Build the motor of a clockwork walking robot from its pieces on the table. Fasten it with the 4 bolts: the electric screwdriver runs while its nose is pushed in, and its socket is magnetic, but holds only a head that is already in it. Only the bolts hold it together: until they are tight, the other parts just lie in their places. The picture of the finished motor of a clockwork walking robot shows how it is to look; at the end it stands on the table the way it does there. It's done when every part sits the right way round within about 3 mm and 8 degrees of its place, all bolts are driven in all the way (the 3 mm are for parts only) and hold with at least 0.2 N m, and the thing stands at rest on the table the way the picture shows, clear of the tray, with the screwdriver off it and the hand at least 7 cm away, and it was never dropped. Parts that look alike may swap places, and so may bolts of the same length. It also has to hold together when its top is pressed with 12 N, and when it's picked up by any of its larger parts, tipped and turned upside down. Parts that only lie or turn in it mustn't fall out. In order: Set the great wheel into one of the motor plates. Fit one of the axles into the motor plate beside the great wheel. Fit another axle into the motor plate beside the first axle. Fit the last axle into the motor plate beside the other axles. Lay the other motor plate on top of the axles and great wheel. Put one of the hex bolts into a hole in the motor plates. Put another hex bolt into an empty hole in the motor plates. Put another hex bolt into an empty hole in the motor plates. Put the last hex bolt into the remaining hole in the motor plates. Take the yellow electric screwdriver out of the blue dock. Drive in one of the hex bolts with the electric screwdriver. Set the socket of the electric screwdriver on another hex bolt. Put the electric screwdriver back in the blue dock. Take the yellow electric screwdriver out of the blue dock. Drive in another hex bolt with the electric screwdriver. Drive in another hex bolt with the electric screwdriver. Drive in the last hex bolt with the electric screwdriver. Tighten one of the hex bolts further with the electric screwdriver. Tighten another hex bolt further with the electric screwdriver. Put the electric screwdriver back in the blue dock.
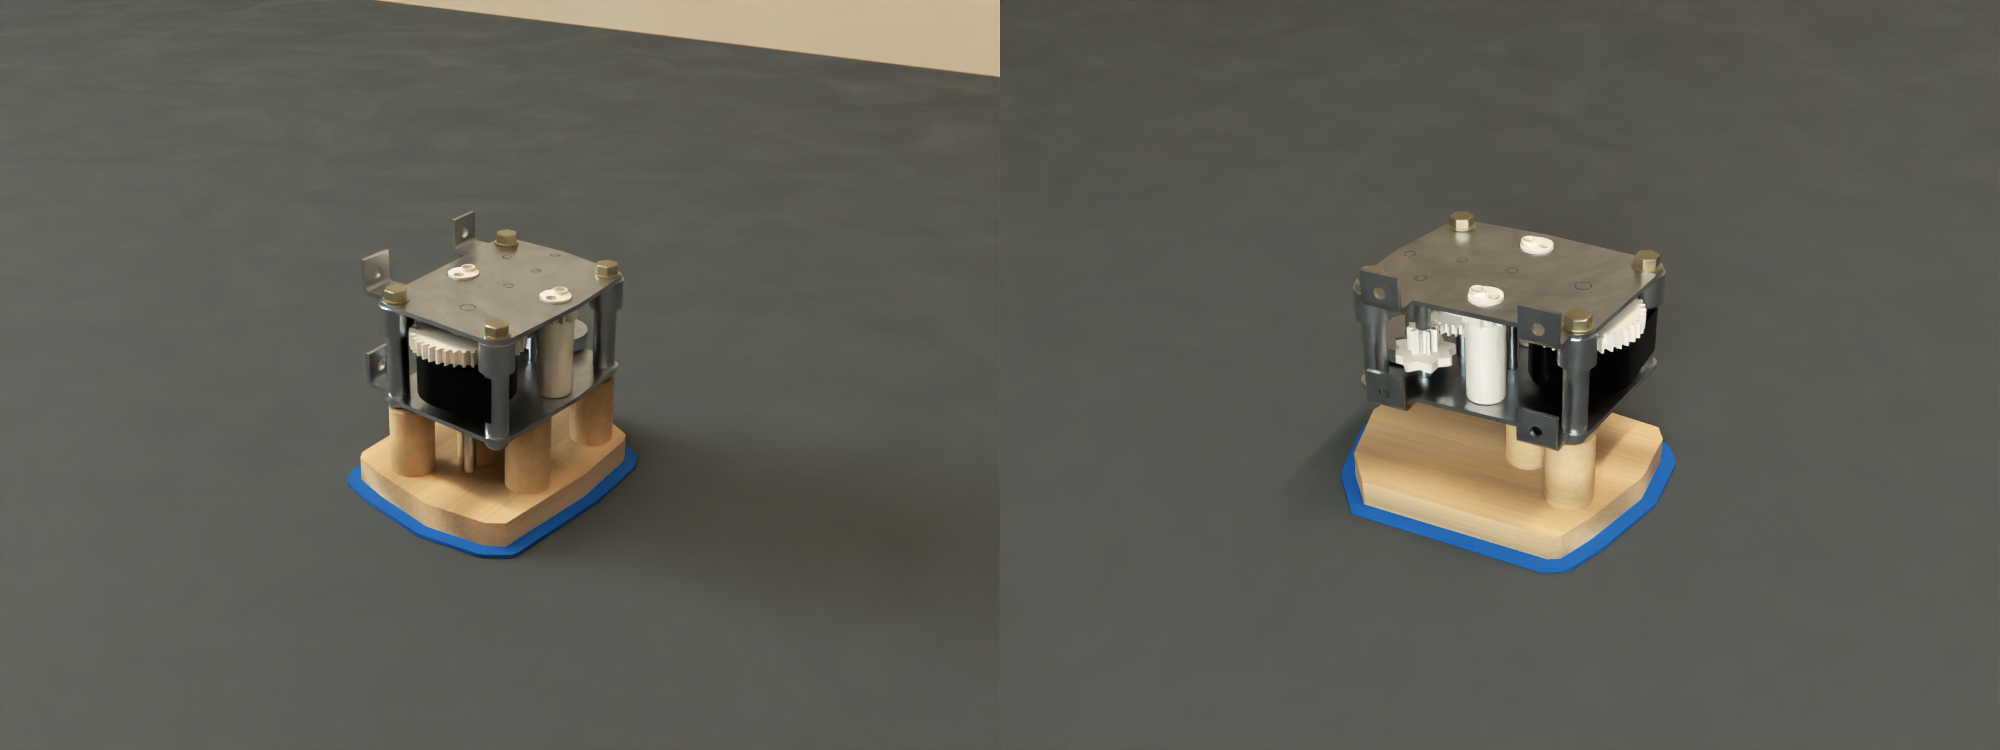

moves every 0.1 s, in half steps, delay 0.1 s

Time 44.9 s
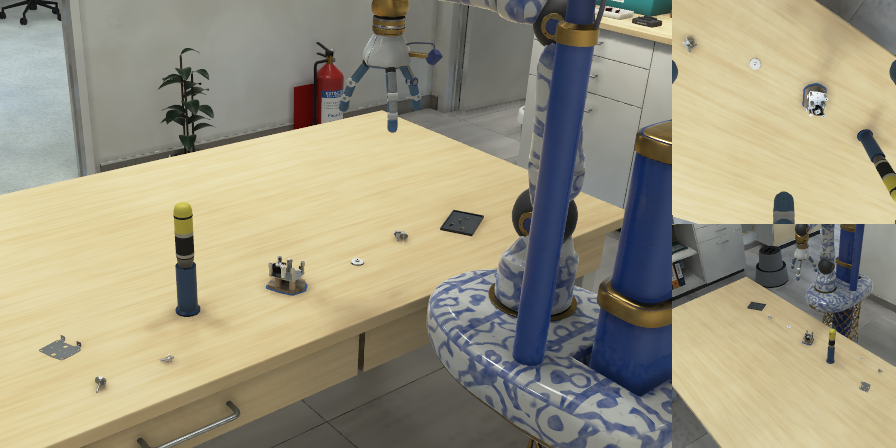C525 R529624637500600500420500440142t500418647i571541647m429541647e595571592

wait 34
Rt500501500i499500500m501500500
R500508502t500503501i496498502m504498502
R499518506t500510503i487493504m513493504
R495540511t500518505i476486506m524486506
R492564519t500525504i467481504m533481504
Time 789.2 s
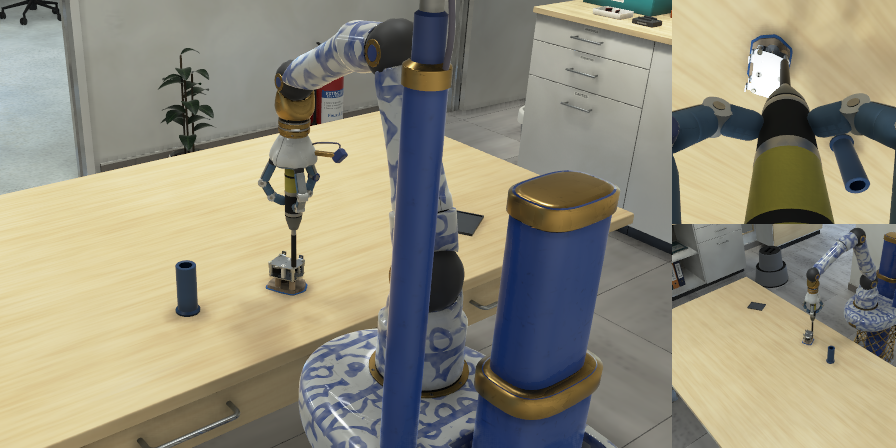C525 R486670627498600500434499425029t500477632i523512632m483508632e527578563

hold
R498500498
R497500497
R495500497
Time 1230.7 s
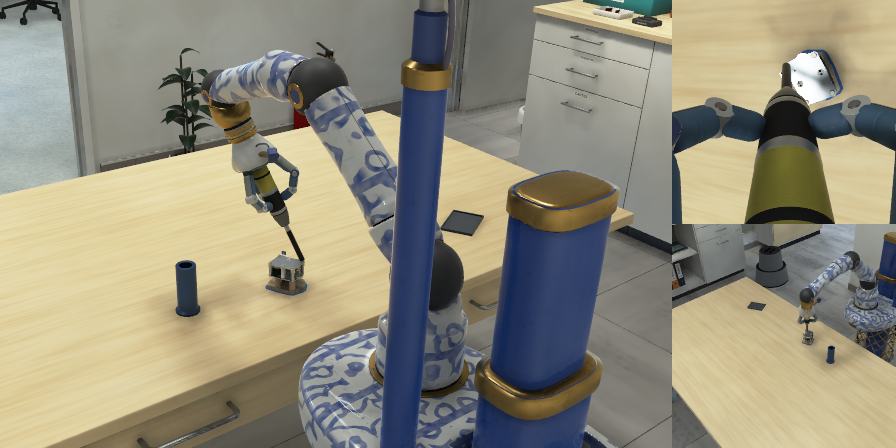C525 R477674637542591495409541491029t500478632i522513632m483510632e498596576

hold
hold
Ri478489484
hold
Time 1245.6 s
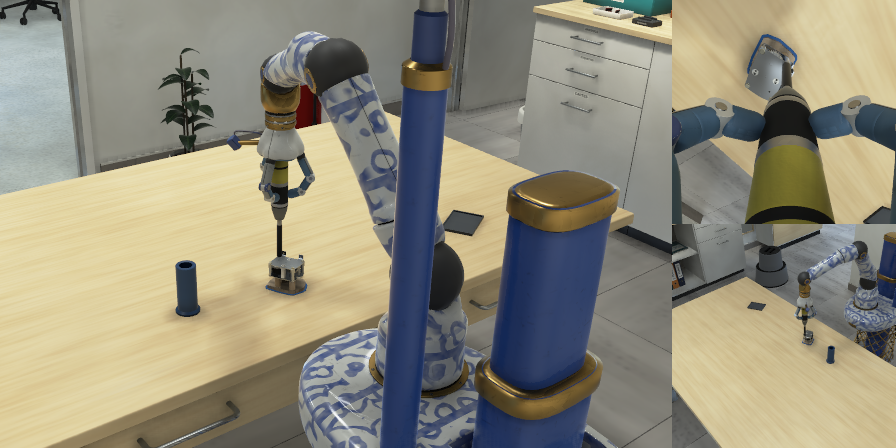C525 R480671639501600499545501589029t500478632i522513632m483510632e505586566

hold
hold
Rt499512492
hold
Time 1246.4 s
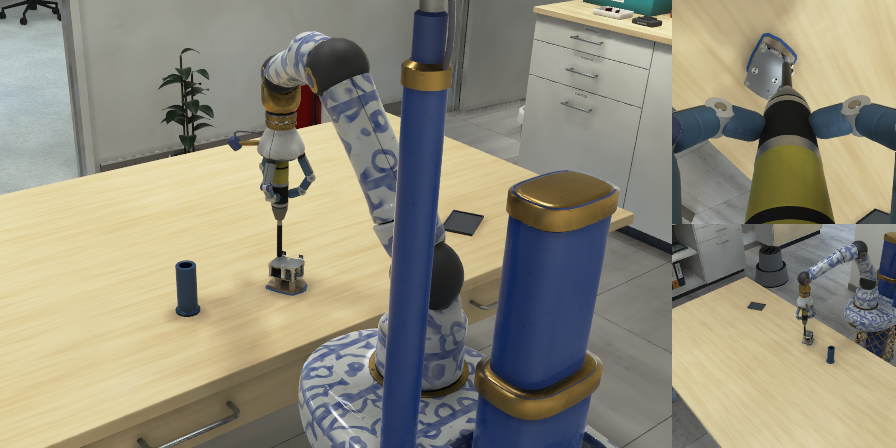C525 R480671639500600499543501590029t500478632i522513632m483510633e505586566

hold
hold
hold
hold
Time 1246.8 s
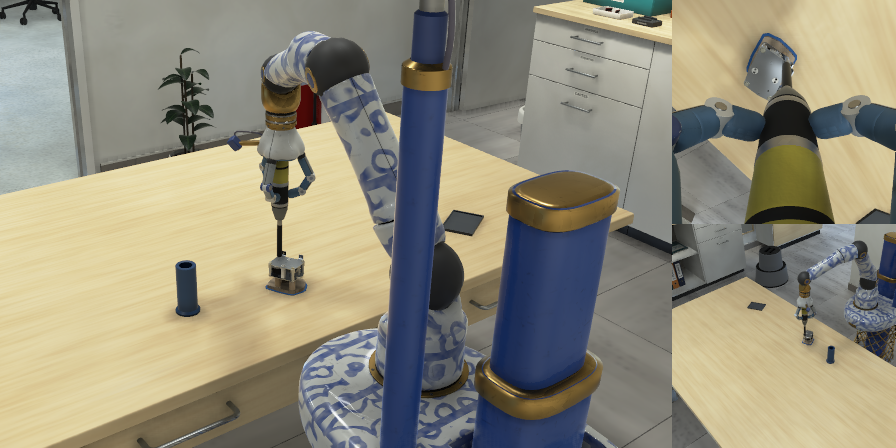C525 R480671639500600499543501590029t500478632i522513632m483510633e505586566

Rt499512492
Rt499512492
Rt499512492
Rt499512492
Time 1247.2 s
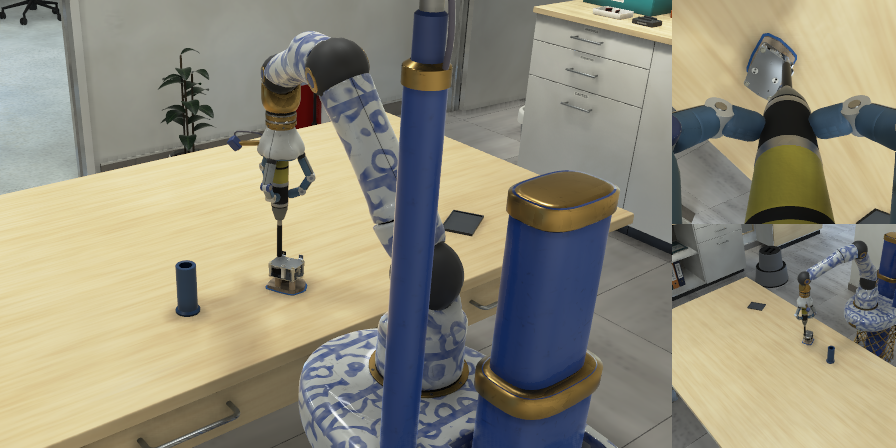C525 R480671639500600499543501590029t500478632i522513632m483510633e505586566

Rt499512492
Rt499512492
Rt499512492
Rt499512492m523491483
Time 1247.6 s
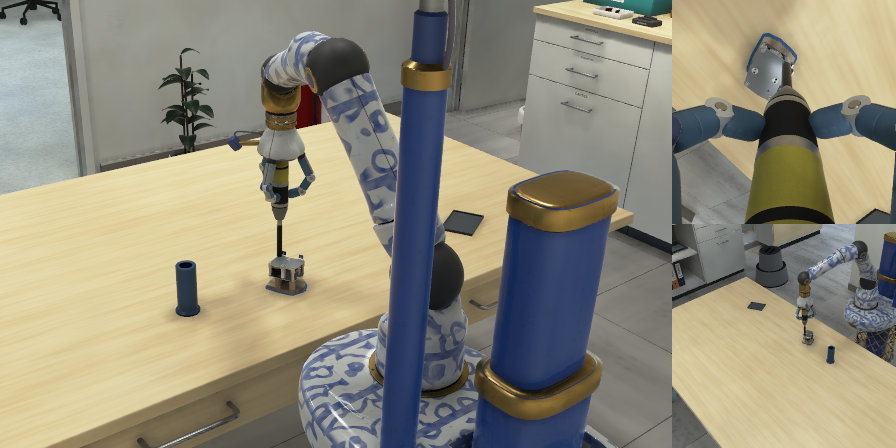C525 R480671639500600499543501590029t500478632i522513632m483510633e505586566

Rt499512492
Rt499512492
Rt499512492
Rt499512492
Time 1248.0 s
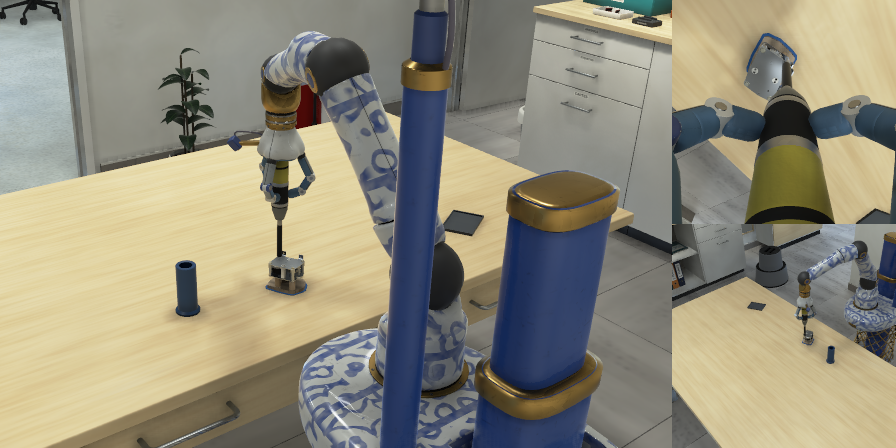C525 R480671639500600499543501590029t500478632i522513632m483510632e505586566

R500508500t499512492
R500522500t499512492
R500526500t499512492
R500520500t500514491i478487485m519488484
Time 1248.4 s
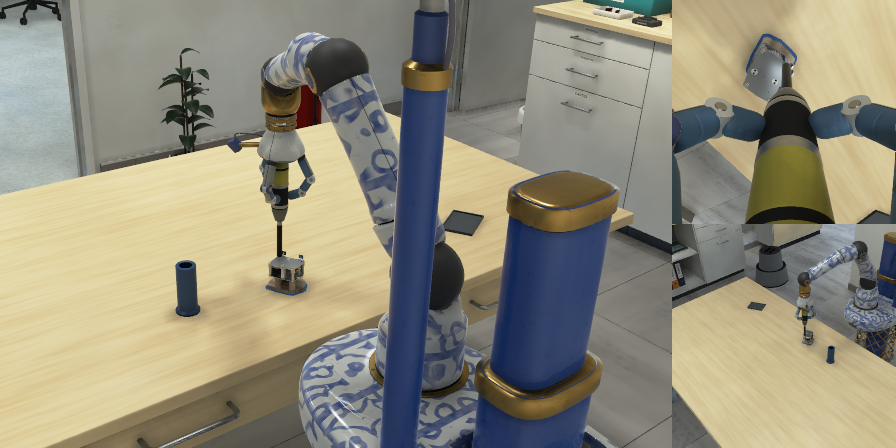C525 R480672639500600499543501590029t500478632i522513632m483510632e505586566

hold
hold
R498516500
R498506500i478488485
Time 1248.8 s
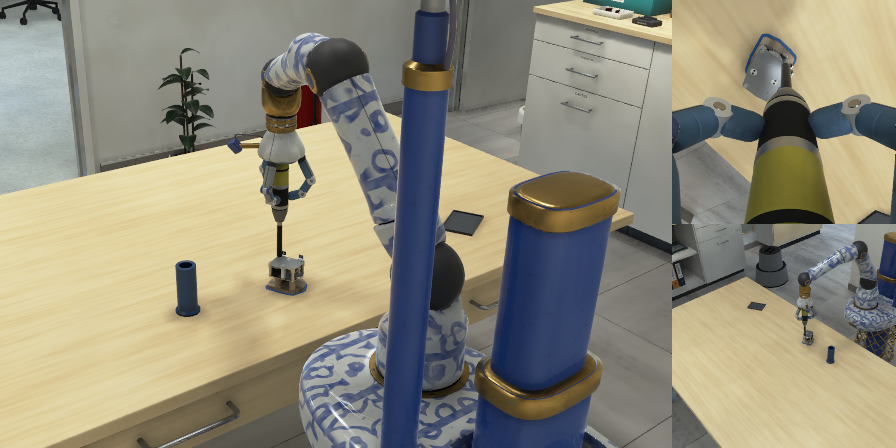C525 R480672639500600499543500590029t500478631i523513632m483510632e505586566

R498498500
R500492500
R500494500i476491485
hold
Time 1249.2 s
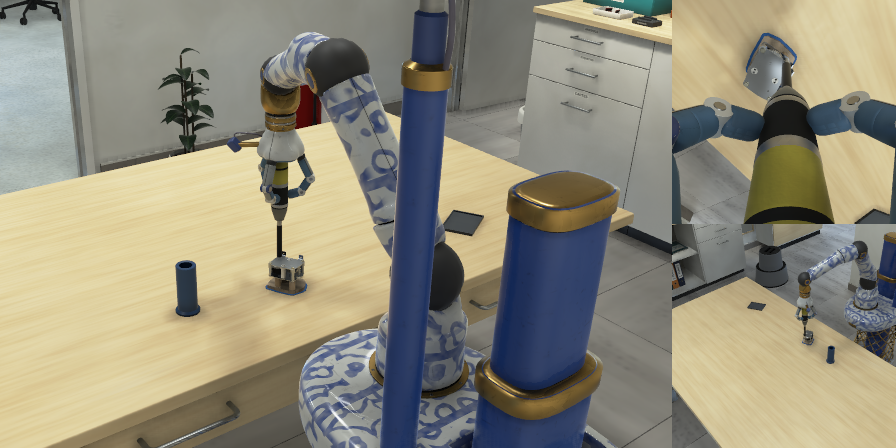C525 R480671639501600499543500590029t500478632i524511632m484511632e505586566

hold
Rm518487484
hold
hold
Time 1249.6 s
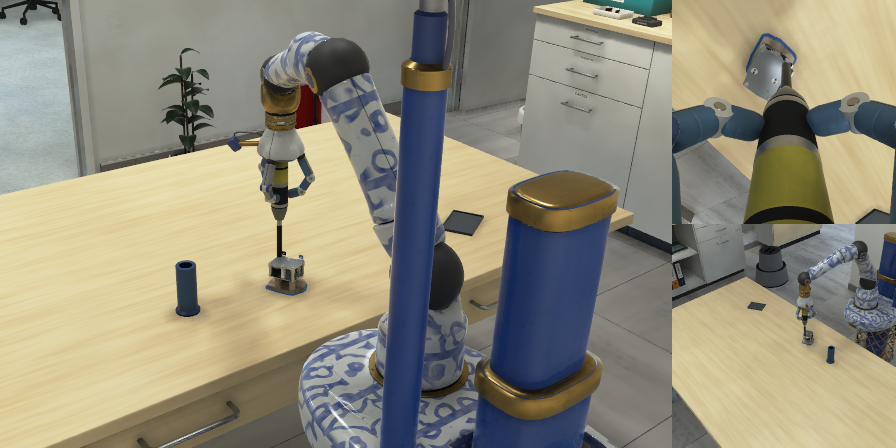C525 R480671639501600499543501590029t500478632i523511632m484511632e505586566

hold
hold
hold
hold
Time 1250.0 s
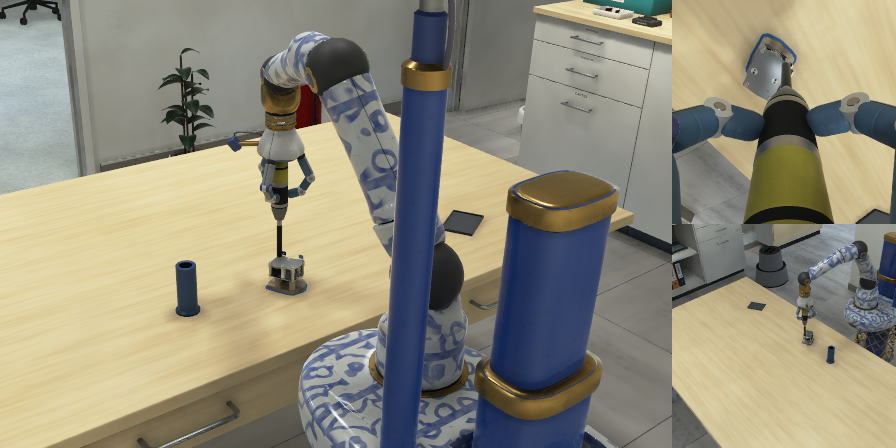C525 R480671639500600499543501590029t500478632i523511632m484511632e505586566

hold
Ri476491484m518486484
hold
Rt500515490
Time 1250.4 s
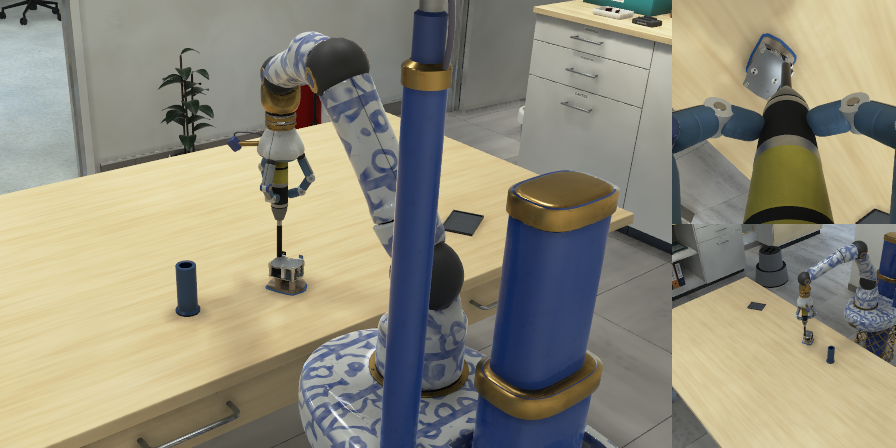C525 R480671639500600499543501590029t500478632i523511632m484511632e505586566

Ri477491485
hold
hold
hold
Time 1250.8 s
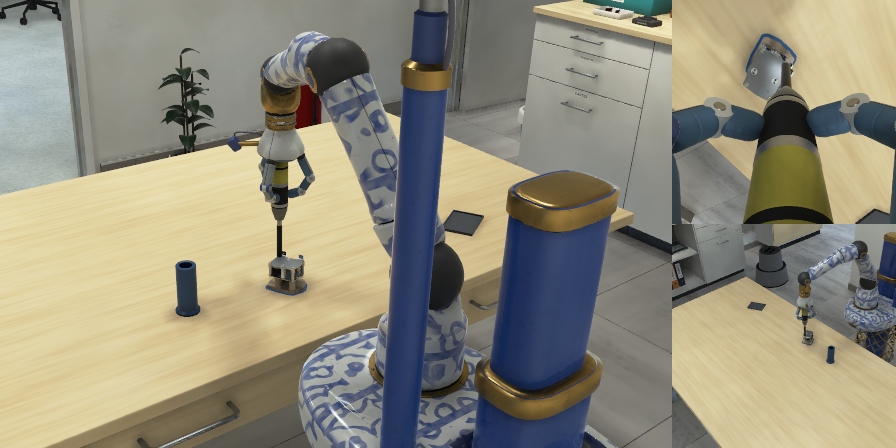C525 R480671639500600499543501590029t500478632i523511632m484510632e505586566

hold
Rm518486484
Ri476492484
hold
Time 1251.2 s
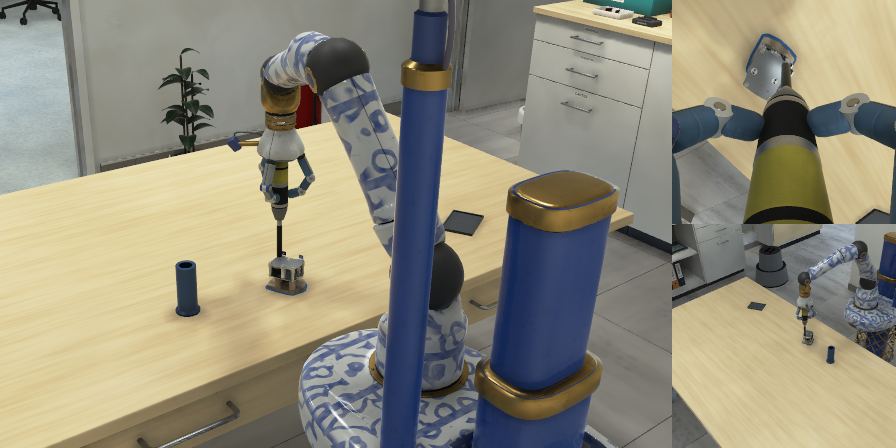C525 R480671639500600499543501590029t500478632i523511632m484510632e505586566

Ri476492485
hold
Ri477491485
hold
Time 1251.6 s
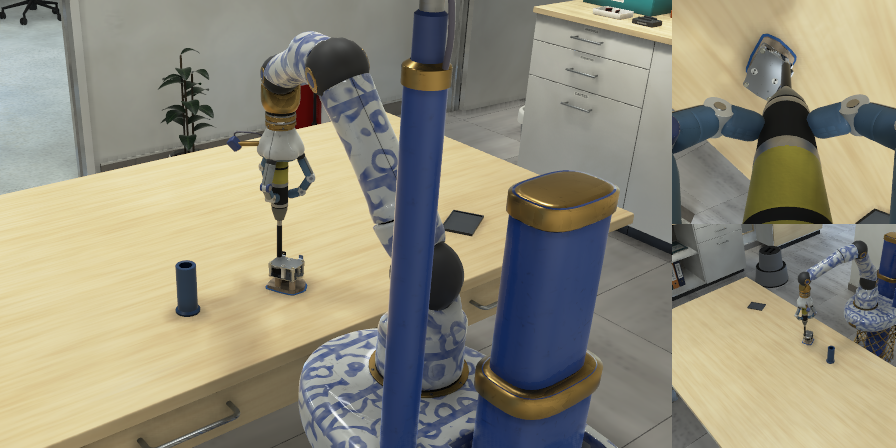C525 R480671639500600499543501590029t500478632i522512632m483510632e505586566

hold
hold
R500512498
R500528498
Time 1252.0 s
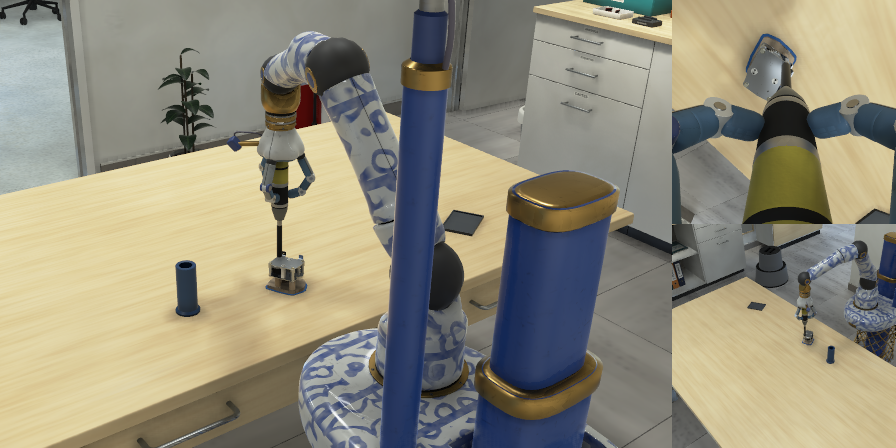C525 R480671639500600499543501590029t500478632i522512632m483510632e505586566

R500528500
R500524500t500515491i478489485m519488484
Rm519488485
hold
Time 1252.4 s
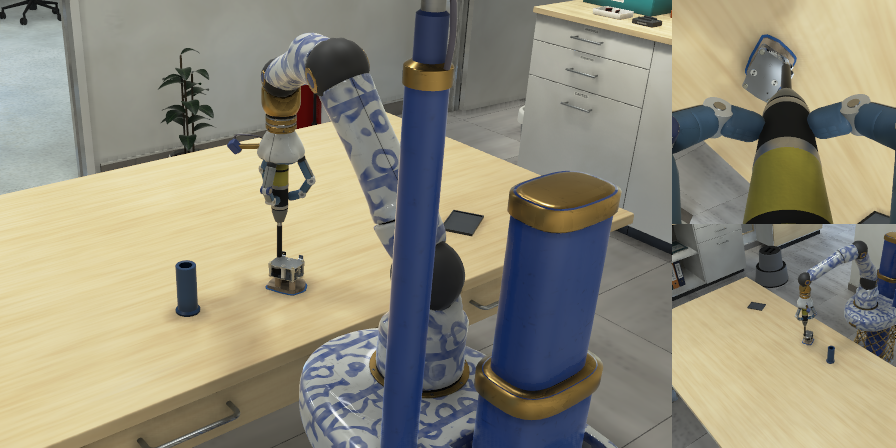C525 R480673639500600500543500590029t500478631i522512631m483510631e505586566

hold
hold
R500514500
R500502500
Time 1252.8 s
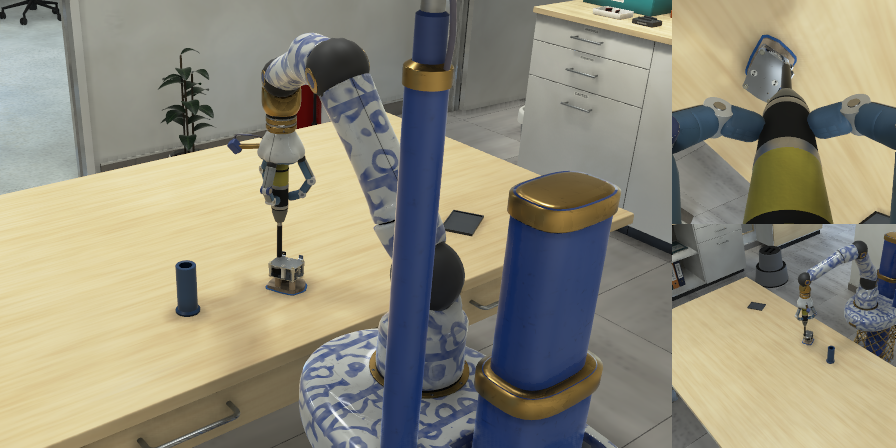C525 R480673639500600499543501590029t500478631i523512631m483510631e505586566

R500496500
R500492500
R500494500
hold
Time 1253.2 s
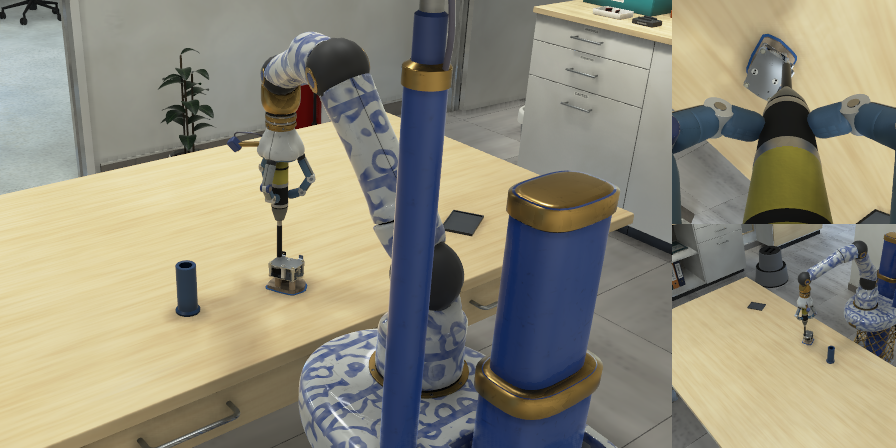C525 R480671639500600499543501590029t500478632i522512632m483510632e505586566

hold
hold
hold
hold
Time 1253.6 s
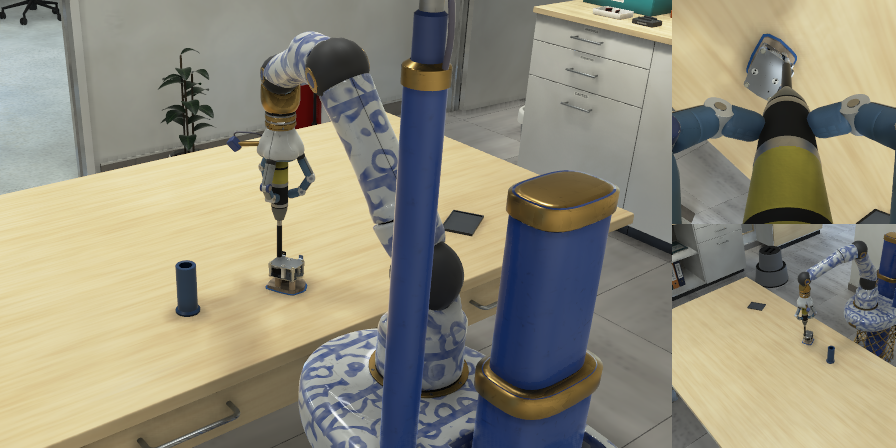C525 R480671639500600499543501590029t500478632i522512632m483510632e505586566

hold
hold
hold
hold
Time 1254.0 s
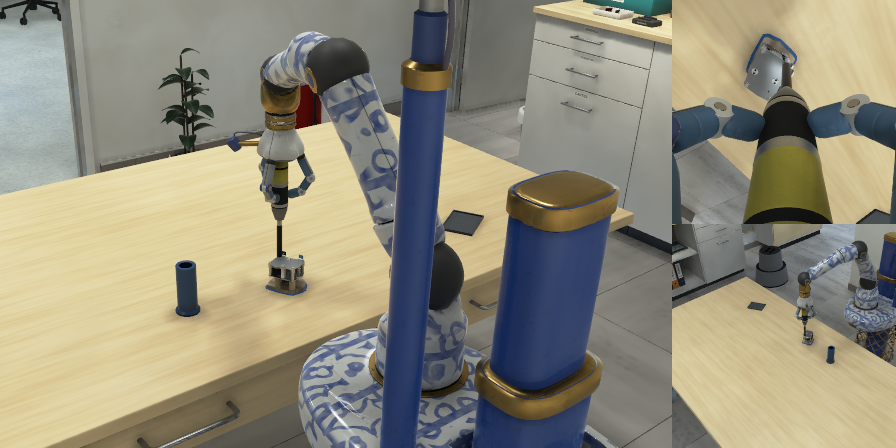C525 R480671639500600499543501590029t500478632i522512632m483510632e505586566

hold
hold
hold
hold
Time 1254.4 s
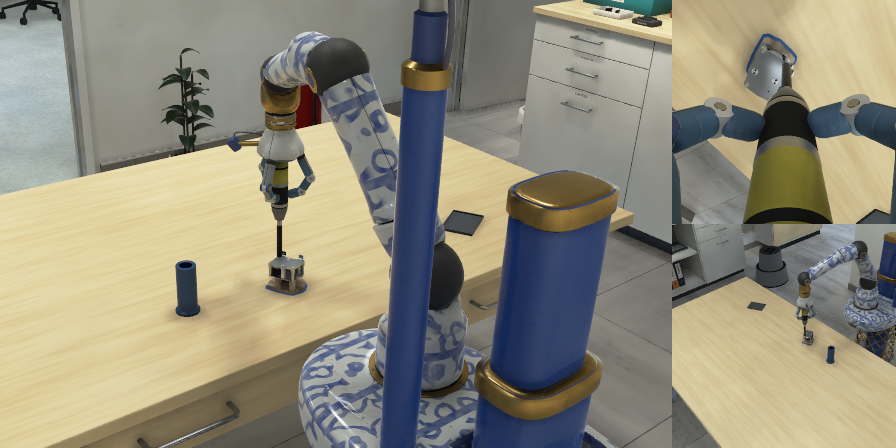C525 R480671639500600499543501590029t500478632i522512632m483510632e505586566

Rm520488484
hold
hold
hold
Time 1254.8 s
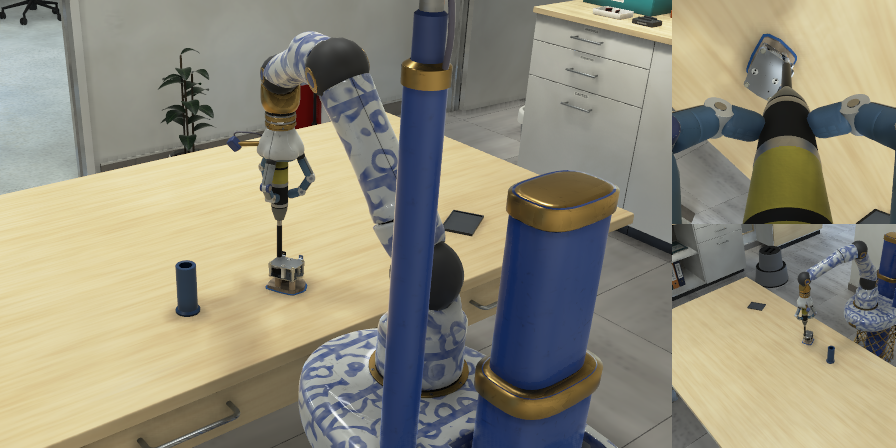C525 R480671639501600499543501590029t500478632i522512632m483510632e505586566

hold
hold
hold
hold
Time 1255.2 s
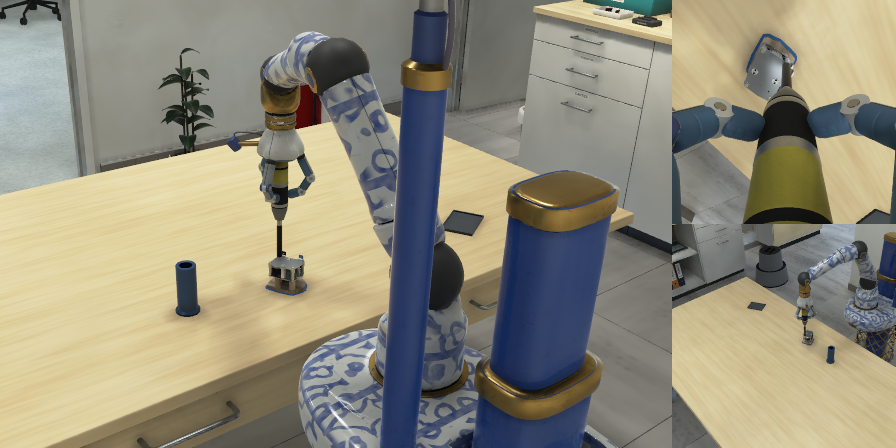C525 R480671639501600499543501590029t500478632i522512632m483510632e505586566

hold
hold
hold
hold
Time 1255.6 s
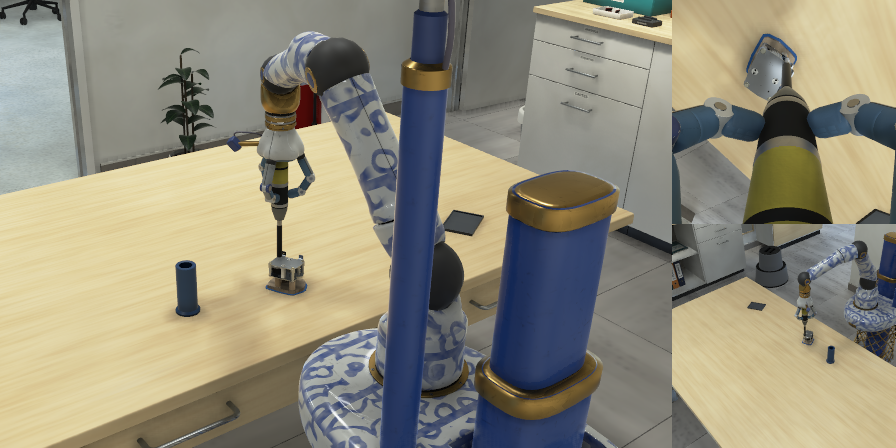C525 R480671639501600499543501590029t500478632i522512632m483510632e505586566

R503498495503500503500
R507498487509500504500
R510498482515500507500
R511500476517500508500
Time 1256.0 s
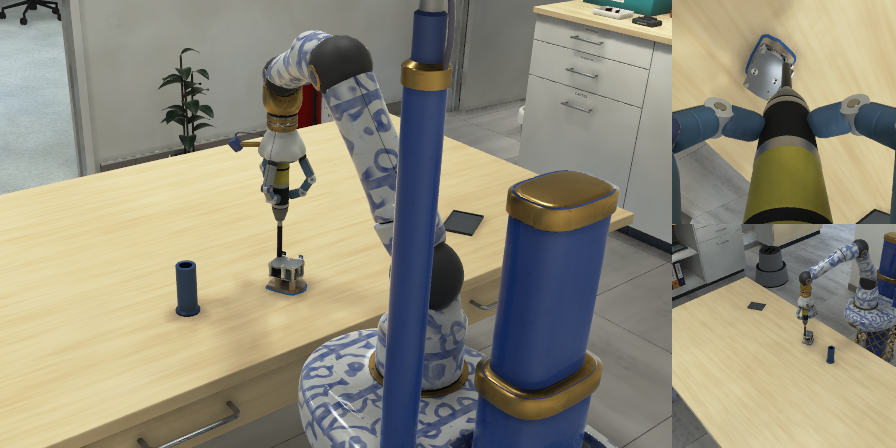C525 R480671638499600502543499590029t500478632i523512632m483510632e507584563

R512500474519500508500
R510502474521500509500
R512504474521500509500
R512504474519500508500
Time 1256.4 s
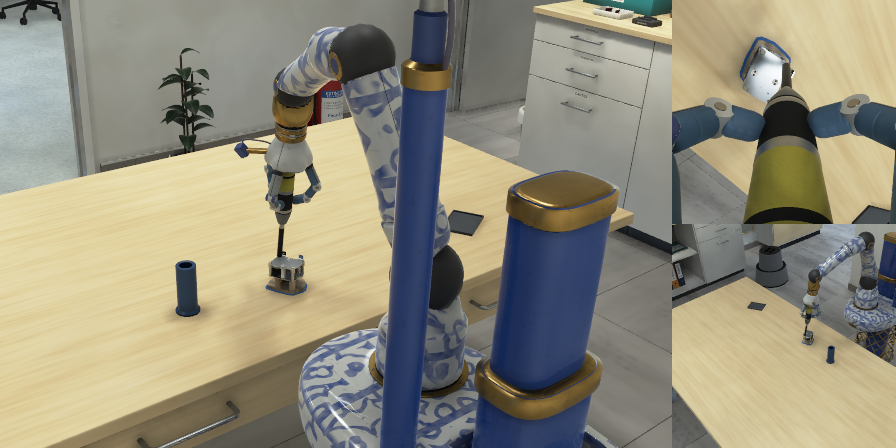C525 R482672633492598516543488589029t500478632i523512632m483510632e515577554

R511504478519500506500
R509504479517500506500
R508504483513500505500
R507504485511500505500
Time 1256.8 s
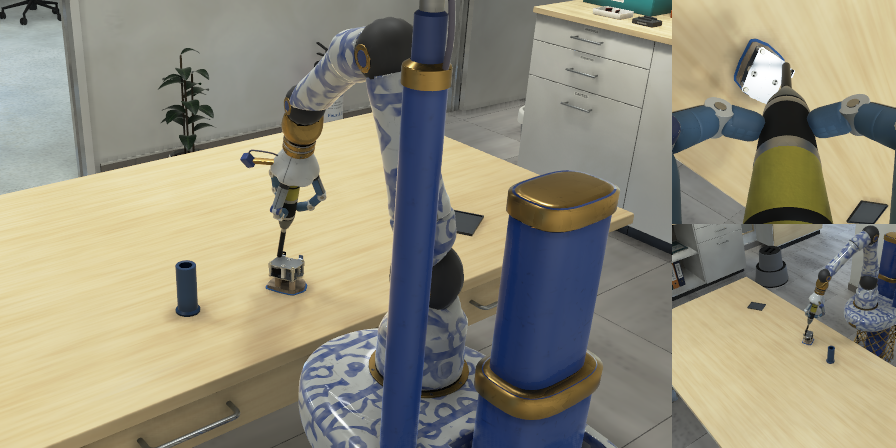C525 R484673629487594530544478587029t500478632i522512632m483510632e524573547

R505502489507500504500
R504500493505500503500
R503498495
hold
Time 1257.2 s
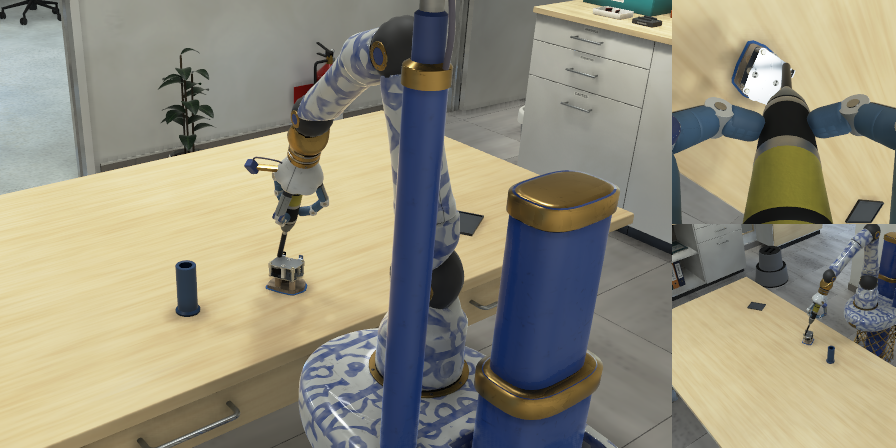C525 R485674626484592537545474585029t500478632i522512632m483510632e529572544

R500496500
hold
hold
hold
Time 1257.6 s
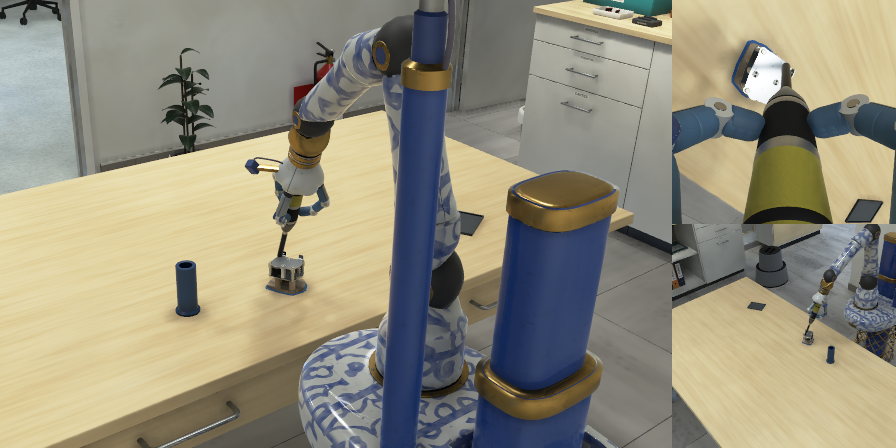C525 R486674626483592537545474585029t500478632i522512632m483510632e529572544

hold
hold
hold
hold
hold
hold
hold
hold
hold
hold
hold
Rm520489483
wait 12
R500494498
R502488498
R502482500500496498500
R502482502496484491500
R502484502491472484500
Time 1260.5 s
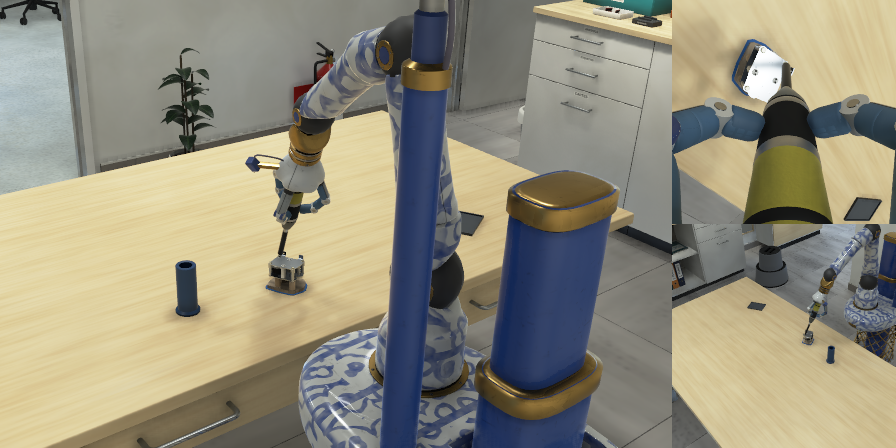C525 R486672626484592537544474586029t500478632i522512632m483510632e531572543

R502488502488462481500
R503488503484456478500
R503490503482454478500
R503492505482452480500
